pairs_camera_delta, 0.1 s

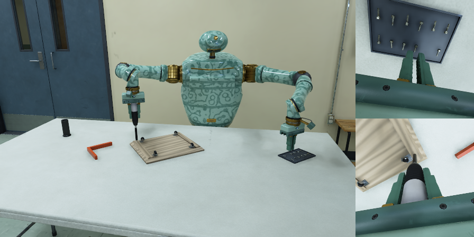R -221 -14 1406, 3 95 30, -98 8 -16, 31. L 540 140 1309, 2 95 30, -89 16 -43, 9. Base. Camera 578, -2 -95 -30

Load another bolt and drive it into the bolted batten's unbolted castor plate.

R: position x=+1 y=+3 z=+2 grip=-31 | L: position x=+0 y=+0 z=+0 grip=+1
